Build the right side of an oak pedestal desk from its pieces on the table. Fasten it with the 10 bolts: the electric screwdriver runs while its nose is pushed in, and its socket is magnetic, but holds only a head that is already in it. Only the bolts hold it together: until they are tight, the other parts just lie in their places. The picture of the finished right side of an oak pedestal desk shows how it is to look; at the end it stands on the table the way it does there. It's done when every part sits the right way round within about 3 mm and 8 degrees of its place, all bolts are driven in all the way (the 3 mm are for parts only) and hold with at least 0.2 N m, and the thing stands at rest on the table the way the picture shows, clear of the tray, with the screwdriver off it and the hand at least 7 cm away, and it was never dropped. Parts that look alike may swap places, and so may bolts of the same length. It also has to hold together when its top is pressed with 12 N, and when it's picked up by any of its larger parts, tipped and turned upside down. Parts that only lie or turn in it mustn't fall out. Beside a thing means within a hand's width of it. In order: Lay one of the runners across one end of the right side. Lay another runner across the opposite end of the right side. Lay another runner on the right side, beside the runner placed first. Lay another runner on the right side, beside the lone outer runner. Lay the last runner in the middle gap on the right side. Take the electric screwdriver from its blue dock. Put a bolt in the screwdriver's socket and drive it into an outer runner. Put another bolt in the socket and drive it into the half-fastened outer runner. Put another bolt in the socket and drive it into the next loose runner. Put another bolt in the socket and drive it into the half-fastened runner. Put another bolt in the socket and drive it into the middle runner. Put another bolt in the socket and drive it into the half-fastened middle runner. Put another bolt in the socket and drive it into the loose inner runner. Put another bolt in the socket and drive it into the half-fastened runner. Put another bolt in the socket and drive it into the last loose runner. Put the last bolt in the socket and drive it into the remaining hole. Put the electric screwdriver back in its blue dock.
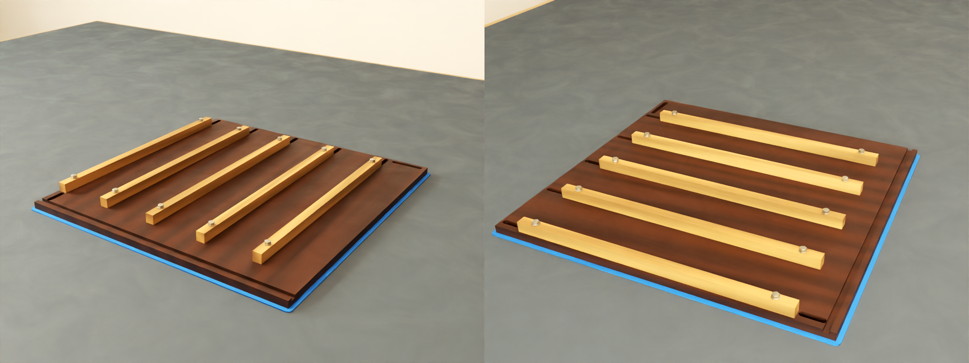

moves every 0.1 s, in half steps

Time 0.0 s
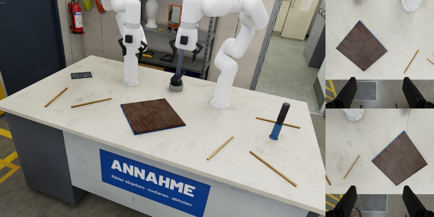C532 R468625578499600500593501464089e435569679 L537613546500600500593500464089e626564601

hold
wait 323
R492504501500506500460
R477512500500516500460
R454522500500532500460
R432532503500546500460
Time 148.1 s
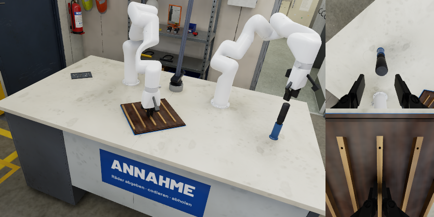C532 R497698546499600502407500463008e482574629 L671640517500600500418500443062e653579622

R500506500
R500506500
R500500500
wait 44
R500500500500500500522
hold
R500498500
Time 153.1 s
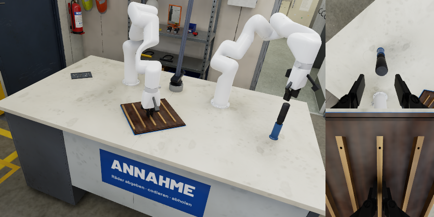C532 R497698547499600502407500463013e482574628 L671640517500600500418500443062e653579622

hold
hold
hold
R500498500
R499494502
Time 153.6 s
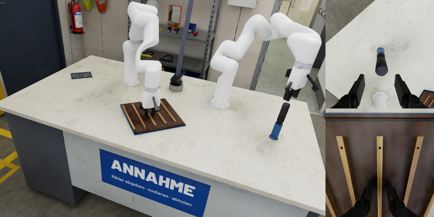C532 R497697547499600502407500463030e482574629 L671640517500600500418500443062e653579622

R500478500
R500456500
R492436504500504500500
R468428521500514500500
R445438541500524500479
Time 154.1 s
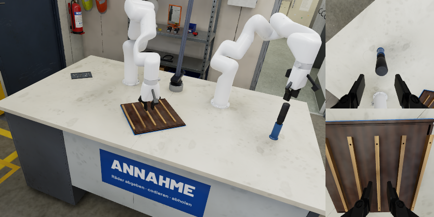C532 R494685549499600502406500467030e475569636 L671640517500600500418500443062e653579622

R431456553500530500500
R421476562502534501500
R416480561502536501500
R416482561500538500500
R418482563500536500500
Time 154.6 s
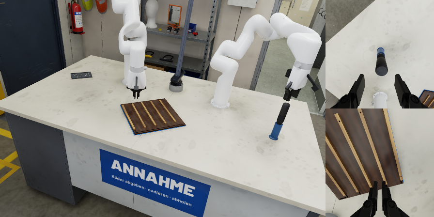C532 R473677564500600501400500498008e454563653 L671640517500600500418500443062e653579622

R420482567502536501500
R422478564502536501500e435516586
R419480568502538501500
R419482571502536501500
R423486572502534501500
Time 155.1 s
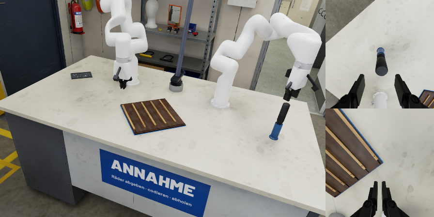C532 R454672580500600501404500528008e437568678 L671640517500600500418500443062e653579622

R419486574500538503500
R426490574502536501500e506544599
R428494576502536501500
R426498574502536501500
R426498579502538501500e549548577
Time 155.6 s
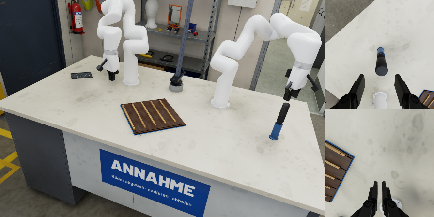C532 R434670600500600500419500558008e441581705 L671640517500600500418500443062e653579622

R428496579502536501500
R429498581502536501500
R430500583502534501500e570536540
R427500583502536501500
R429500581502536501500
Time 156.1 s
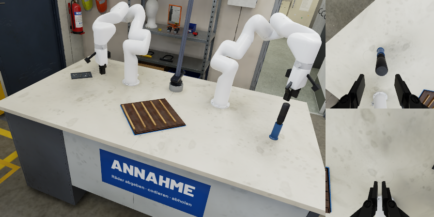C532 R413670624500600500445500584008e459592719 L671640517500600500418500443062e653579622

R428500579502536501500e557508502
R431502578502536501500
R433502579502536501500
R430504583502536501500e530490485
R431506585502534501500
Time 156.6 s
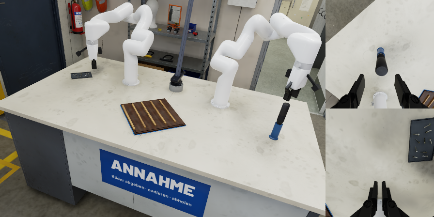C532 R397670643500600500473500596008e472593718 L671640517500600500418500443062e653579622

R433506585500534500500
R435506586500536500500e504480482
R441506581502532501500
R448508573502528501500
R454506558502524501500e486486492
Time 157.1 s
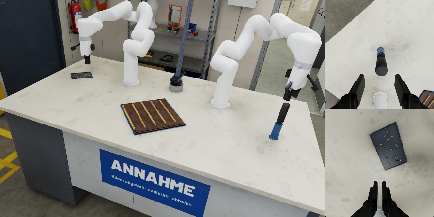C532 R381672665501600500503500600008e472587713 L671640517500600500418500443062e653579622

R468504538502516501500
R481502521502510501500
R492500507
R497500500
hold
